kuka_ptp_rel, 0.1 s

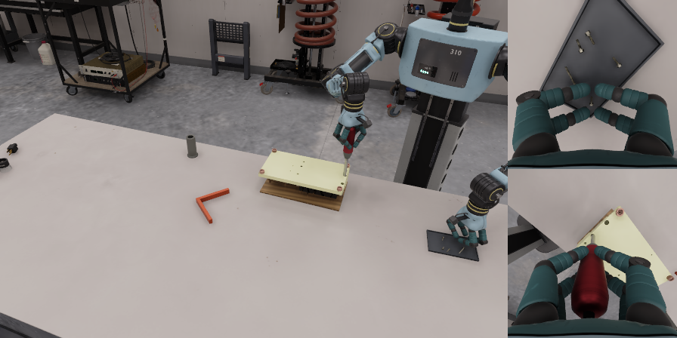R joints 55 20 -43 88 54 -116 70, 512 -126 232, -2 4 -100, 91 -42 -4, 7, tips 19 -12 128, 19 10 127, -19 10 128, -19 -12 128. L joints 50 52 -75 84 67 -68 91, 478 302 14, 2 -1 -100, -52 -85 0, 4, tips 19 10 109, 19 -10 109, -19 -10 109, -19 10 109. Torso joints 739. Base. Camera 1567 343 929, -62 -52 -59, -65 76 0

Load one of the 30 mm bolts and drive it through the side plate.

R: PTP_REL {A1 0.39, A2 0.41, A3 -0.65, A4 0.05, A5 0.70, A6 0.39, A7 0.34}
R: GRIP(0.0)
L: PTP_REL {A1 -0.01, A2 0.03, A3 0.00, A4 0.05, A5 -0.01, A6 0.00, A7 0.02}
L: GRIP(3.8)
